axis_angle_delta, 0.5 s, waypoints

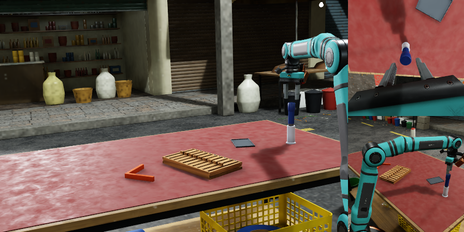R 688 -342 236, 1 2 -100, 99 12 1, 52. Base. Camera -666 1140 532, 85 -50 -19, -52 -85 -5

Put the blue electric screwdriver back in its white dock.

position: 0.0 0.0 1.7; rotation: 0.59 0.77 -0.26 0.2
base: 0.0 0.0 0.0
